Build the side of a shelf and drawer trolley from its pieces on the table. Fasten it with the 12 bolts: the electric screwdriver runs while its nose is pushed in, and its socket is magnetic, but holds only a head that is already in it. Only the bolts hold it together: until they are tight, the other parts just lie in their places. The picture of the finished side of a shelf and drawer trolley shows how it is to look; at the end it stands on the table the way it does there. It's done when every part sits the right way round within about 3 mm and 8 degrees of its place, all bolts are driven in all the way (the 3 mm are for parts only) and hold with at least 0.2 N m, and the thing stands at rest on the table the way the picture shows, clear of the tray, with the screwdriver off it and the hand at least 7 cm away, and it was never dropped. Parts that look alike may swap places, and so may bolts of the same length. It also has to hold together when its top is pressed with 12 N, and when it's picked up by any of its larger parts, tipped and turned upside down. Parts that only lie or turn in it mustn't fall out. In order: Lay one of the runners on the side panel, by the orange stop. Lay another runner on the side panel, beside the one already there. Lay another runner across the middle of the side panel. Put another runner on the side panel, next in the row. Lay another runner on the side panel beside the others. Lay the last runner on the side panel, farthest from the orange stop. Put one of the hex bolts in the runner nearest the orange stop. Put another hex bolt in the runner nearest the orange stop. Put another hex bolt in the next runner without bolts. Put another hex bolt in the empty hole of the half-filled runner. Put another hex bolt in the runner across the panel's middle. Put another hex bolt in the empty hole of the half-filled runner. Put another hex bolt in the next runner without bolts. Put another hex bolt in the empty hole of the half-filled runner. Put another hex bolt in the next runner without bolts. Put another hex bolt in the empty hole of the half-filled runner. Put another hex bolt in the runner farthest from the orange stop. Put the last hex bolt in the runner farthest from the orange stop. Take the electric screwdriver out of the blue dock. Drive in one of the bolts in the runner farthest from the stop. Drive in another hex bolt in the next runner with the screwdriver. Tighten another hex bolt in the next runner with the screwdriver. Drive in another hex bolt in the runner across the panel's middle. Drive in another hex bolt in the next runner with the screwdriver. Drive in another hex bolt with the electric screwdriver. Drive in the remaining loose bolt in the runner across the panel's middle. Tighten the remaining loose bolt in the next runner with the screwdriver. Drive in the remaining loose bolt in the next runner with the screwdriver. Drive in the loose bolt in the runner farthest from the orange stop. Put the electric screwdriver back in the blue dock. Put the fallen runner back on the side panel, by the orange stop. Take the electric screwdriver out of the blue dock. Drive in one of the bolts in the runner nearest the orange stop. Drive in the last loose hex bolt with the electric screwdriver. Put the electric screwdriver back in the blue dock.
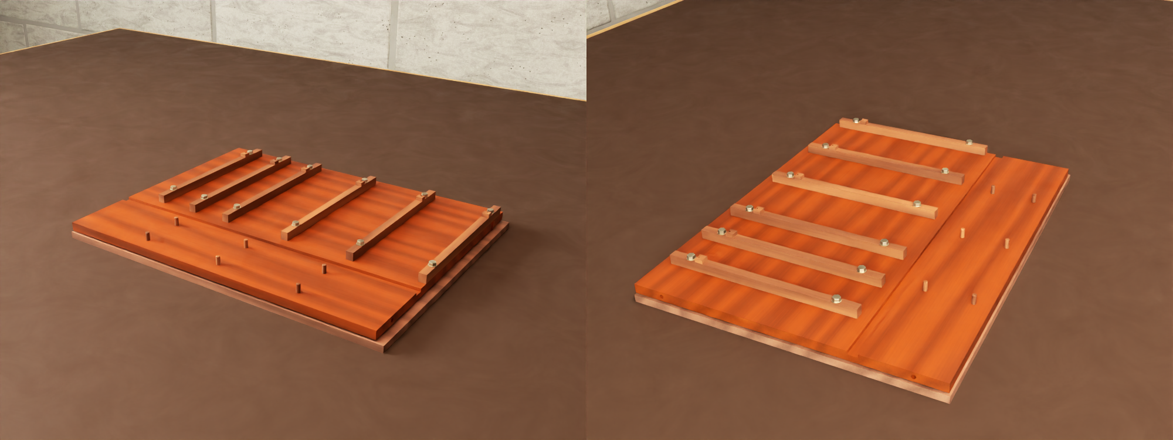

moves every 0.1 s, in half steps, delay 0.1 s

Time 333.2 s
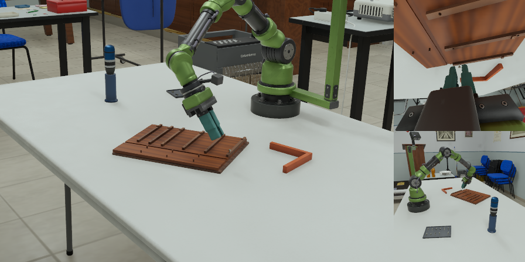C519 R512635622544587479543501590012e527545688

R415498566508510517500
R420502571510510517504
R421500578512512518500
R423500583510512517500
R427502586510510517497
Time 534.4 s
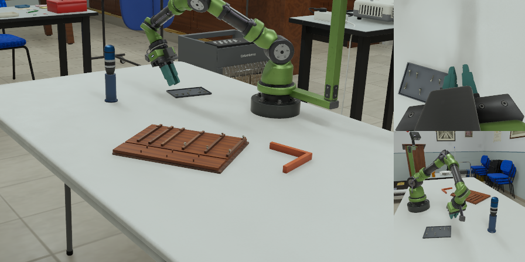C519 R484635759540583462431500427015e505554727

R525502536490534491500
R527504537489534493500
R527504537489534495500
R528510533489534495500
R526516528489530495500
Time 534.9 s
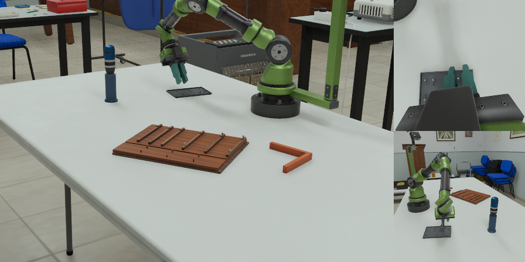C519 R492636770528575440410499456015e505558743

R519524520493524496500
R511528513494516498500
R506520508
R501506502500502500500
hold
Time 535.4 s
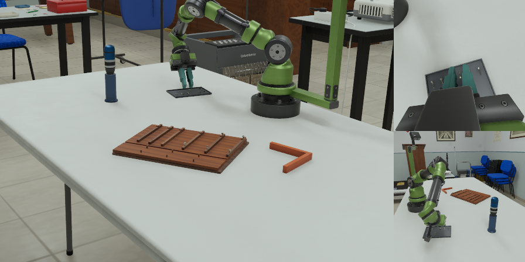C519 R496642774520570432404499471015e504562749

hold
hold
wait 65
R500506500500500500503
R502516501500498500500
R502522501501496498497
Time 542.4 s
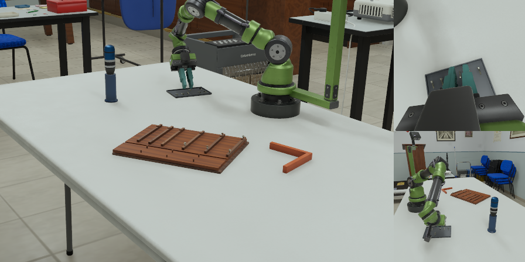C519 R496642774520571432404500472015e504562749

R502518501501496498500
R502512501
hold
hold
hold
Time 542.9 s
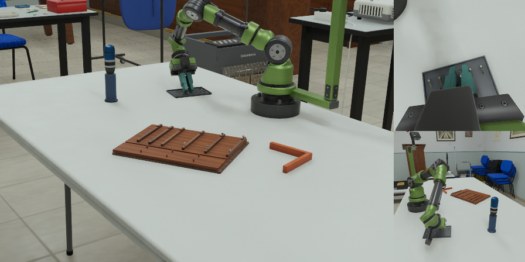C519 R496646774522571433405501469012e503565749

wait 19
R500502500
hold
R500502500
hold
hold
hold
hold
hold
hold
hold
hold
hold
hold
hold
hold
hold
hold
hold
hold
R500500500500500500488
hold
hold
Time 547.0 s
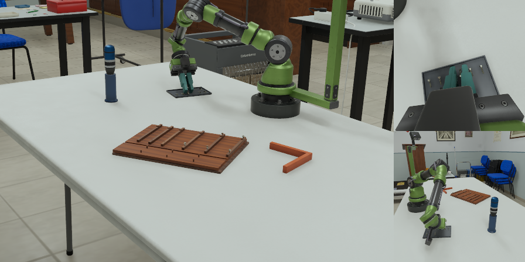C519 R496646774522571433405501469012e503565749

hold
hold
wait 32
R499492498500498500500
R494464492502492501500
R488444484505486504500
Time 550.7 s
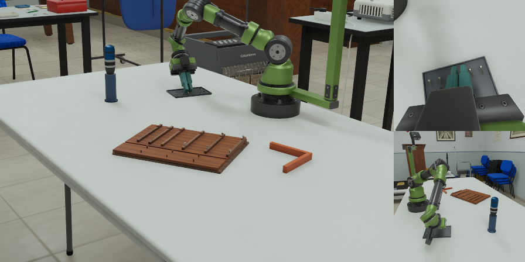C519 R496643773524571434406500467006e503563748

R484450475509476505500
R480466466511468505500
R479480463511464505500
R480488466511466505500
R480492466511466507500
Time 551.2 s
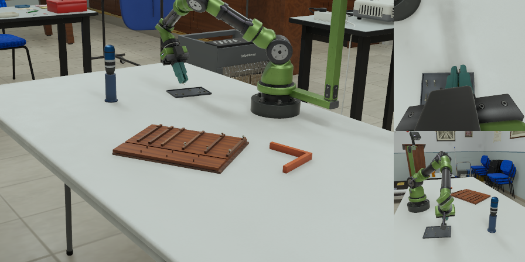C519 R491635765536579450419500442006e505555734

R480494466510466509500
R480494466509466511500e514480456
R483496464508466510500
R484498460508466510500
R482500460508466510500
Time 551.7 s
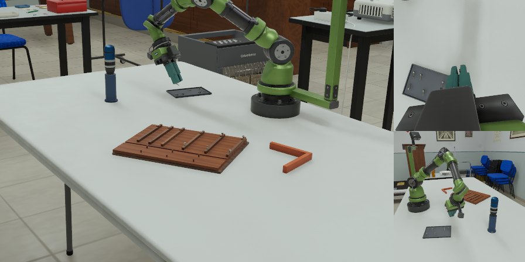C519 R486633756541585468439500421006e508550723

R482500460508466510500
R484500460507466512500
R488500461505466514500
R490500462505466512500
R492500462503466511500
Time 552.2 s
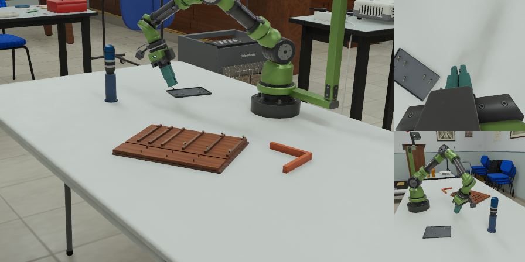C519 R482634744538592489471500404006e515545709

R494498463503466513500
R492498461502466515500
R493500459501466513500
R495502459499464512500
R497502460498466514500
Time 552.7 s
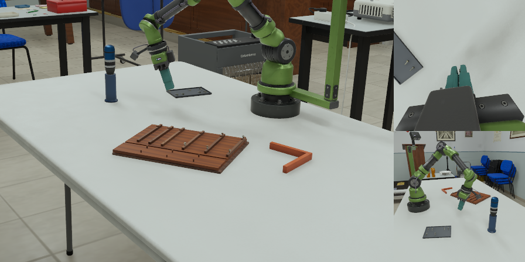C519 R480634735529596500500500400006e522541703

R499500458498466514500
R499498458498466514500
R499500460496466513500
R498500462497466512500
R499500460495466511500
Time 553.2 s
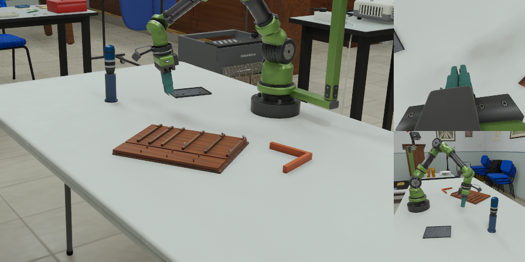C519 R480634724515599505532500405006e532535700

R501500459494466513500
R503500459492466512500
R503500459493466511500
R505502460491466510500
R507502458491466510500
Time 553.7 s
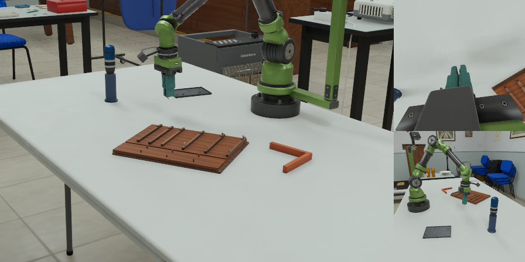C519 R480634713503600502561500421006e540530701

R506500462491466510500
R506498462489466509500
R506498462488466507500
R508500463488466507500
R510500463488466507500
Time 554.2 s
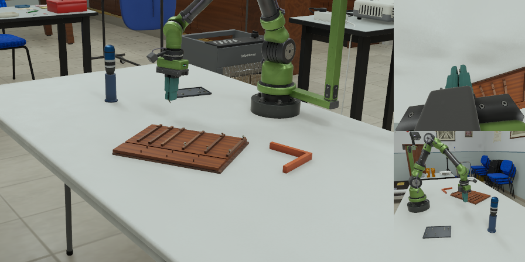C519 R482634701495599491585500447006e545526706

R510500463488466507500
R510502463488466505500
R510504463488466505500
R513502462487466503500
R513500462485466502500
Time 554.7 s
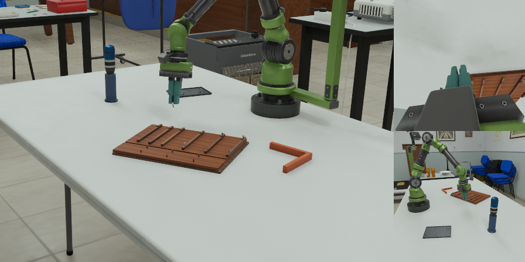C519 R485634691495597477597500478006e545525709

R513500462485466502500
R514500462485466500500
R515500461485464500500
R517500461485464500500
R519502462488466499500
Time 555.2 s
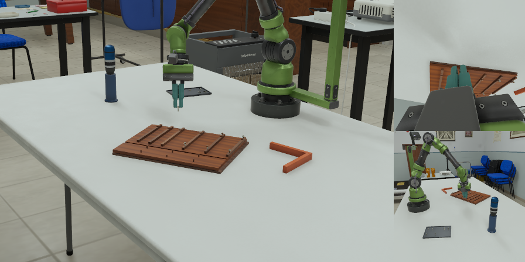C519 R489634680504593464599500511006e542526711

R520500464488466497500
R522498465487466496500
R522498465487466496500
R520500464487466494500
R521500462488466492500
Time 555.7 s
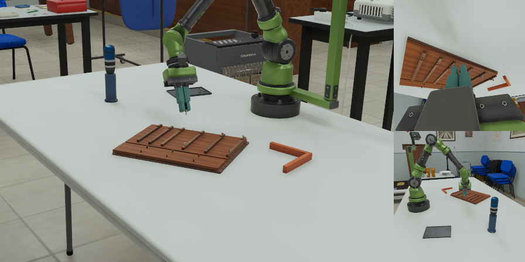C519 R494634671518589457592500539006e538528710

R521502462488466492500
R521504462488466492500
R522506465489468493500
R523510469491470493500
R517518476491476493500
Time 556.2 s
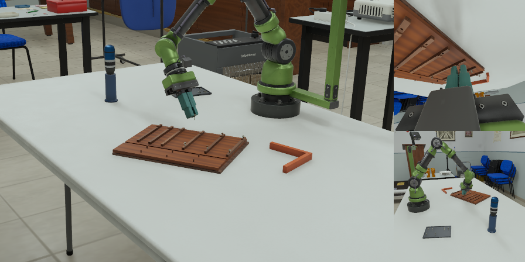C519 R501636660539582458573500568006e530534706

R512522485495484495500
R506514493
R501504498500498500500
hold
R500500500
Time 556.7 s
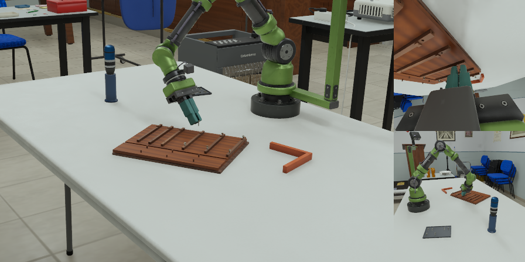C519 R502639658544580459568500573006e526537704

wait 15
R501500498
R506508493
R512518487
R514520487
R511514491
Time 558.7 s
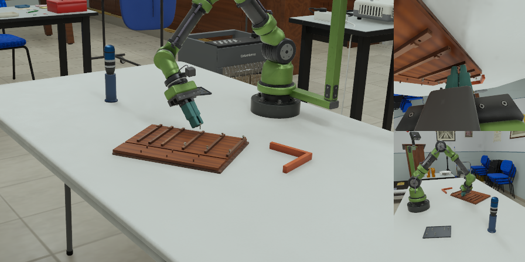C519 R504642656544580459568500573006e526538702

R505506495499500502500
R501502498
hold
hold
hold
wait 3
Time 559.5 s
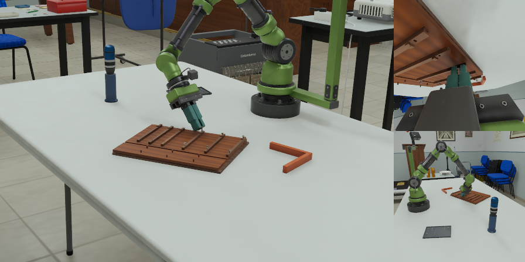C519 R505643656544580459568500573006e526538702

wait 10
R499500502
hold
hold
hold
R500504500
R499508502
hold
hold
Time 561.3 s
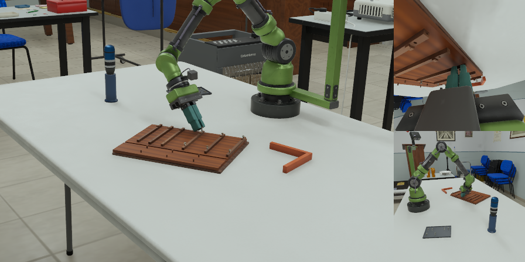C519 R505643656544580459568501573006e526538702

hold
hold
hold
hold
hold
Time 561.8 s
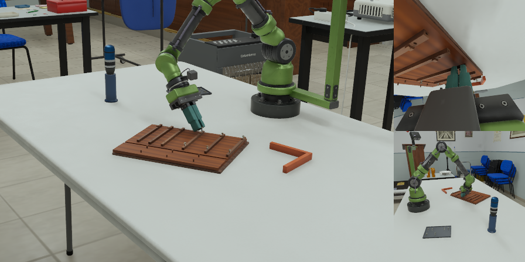C519 R505643656544579458568501573006e525538702

hold
hold
hold
hold
hold
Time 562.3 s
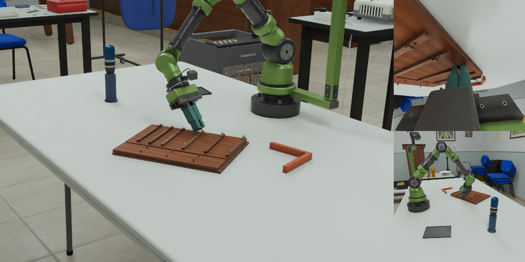C519 R505643656544579458568501573006e525538702

hold
hold
hold
hold
hold
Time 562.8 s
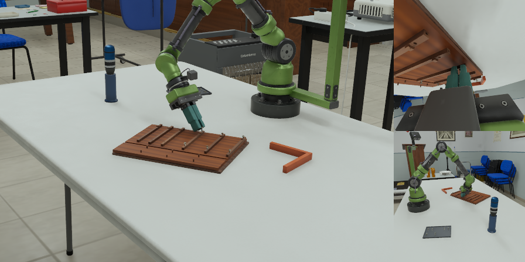C519 R505643656544579458568501573006e525538702

R499504502
R499500502
R498498499
hold
R500498500
hold
R498500499
R498506499
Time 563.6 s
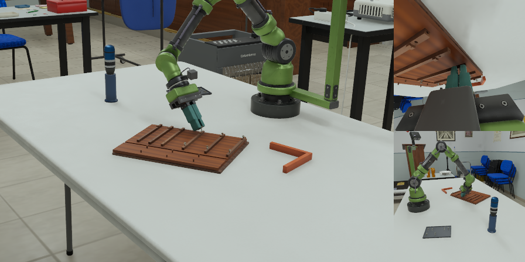C519 R505643656544580459568500573006e526538702

R500508500
hold
hold
hold
hold
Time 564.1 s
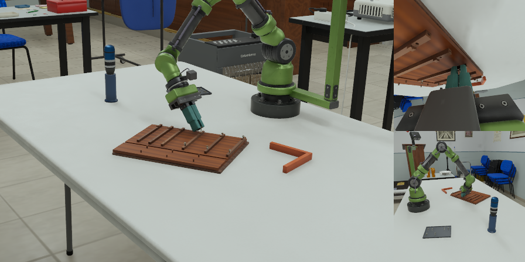C519 R504643656544580458568501573006e525538702

hold
hold
hold
hold
hold
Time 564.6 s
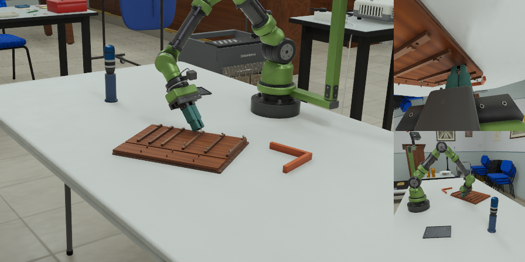C519 R504643656544580458568501573006e525538702

hold
hold
hold
hold
hold
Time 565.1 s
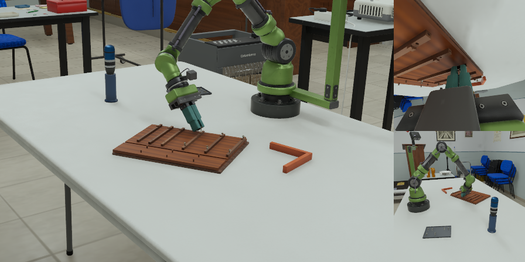C519 R504643656544580459568500573006e525538702

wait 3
R500504500
R500500500
R500498500
hold
R500498500
R502498501
R502500501
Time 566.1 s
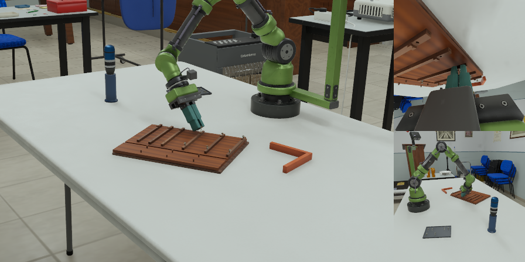C519 R504642656544580459568500573006e526538702

R500504500
R498506499
hold
hold
hold
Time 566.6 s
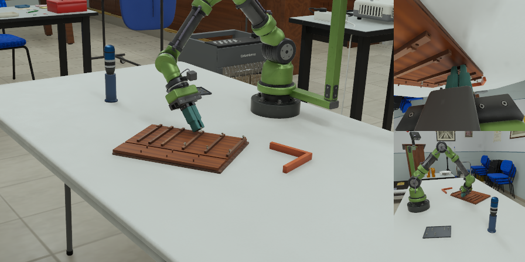C519 R504643656544580459568500573006e525539702

hold
hold
hold
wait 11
R502502499501500502500
R504504499505500505500
